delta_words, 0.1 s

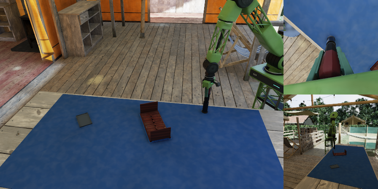R 467 942 1367, 4 100 -4, -65 -1 -76, 34. Base. Camera 1097, -2 56 83, 100 3 0

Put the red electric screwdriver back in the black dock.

R down 2 away 1 tipaway 1 close 33 B500500500
